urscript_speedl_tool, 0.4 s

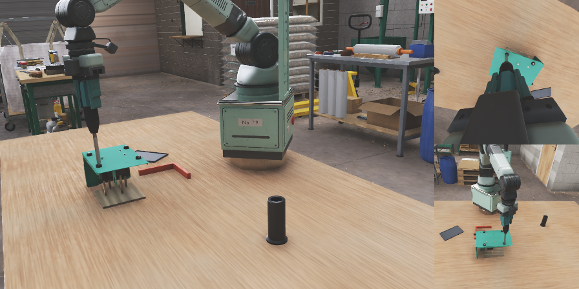R -337 185 1040, 2 100 -1, -85 2 53, 34. Camera 479, -2 29 96, 100 5 0

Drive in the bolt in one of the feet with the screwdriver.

speedl(in_tool([-0.001, 0.001, 0.006, 0.00, 0.00, 0.00]), a=5)
rq_move(191)
